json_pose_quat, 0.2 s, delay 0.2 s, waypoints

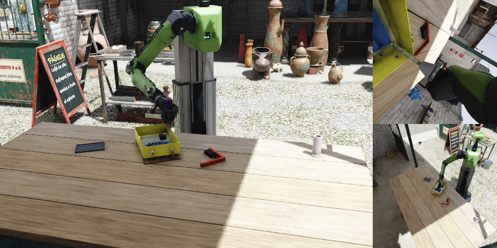R 510 -412 967, 84 -53 -15, 50 85 -18, 0, tips 36 65 102, 20 35 72, 5 34 71, -9 30 67. Base. Camera 2077 -941 1590, -86 35 -37, 38 92 -3
{"arm": {"position": [0.510, -0.412, 0.967], "rotation": [0.607, 0.141, 0.745, -0.239], "gripper": 0.000, "thumb": [0.036, 0.065, 0.102], "index": [0.020, 0.035, 0.072], "middle": [0.005, 0.034, 0.071], "ring": [-0.009, 0.030, 0.067]}, "base": [0.000, 0.000, 0.000]}

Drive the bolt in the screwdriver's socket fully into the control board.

{"arm": {"position": [0.509, -0.412, 0.964], "rotation": [0.605, 0.144, 0.749, -0.232], "thumb": [0.034, 0.074, 0.096], "index": [0.022, 0.045, 0.053], "middle": [0.005, 0.041, 0.054], "ring": [-0.010, 0.042, 0.049]}, "base": [0.000, 0.000, -0.001]}
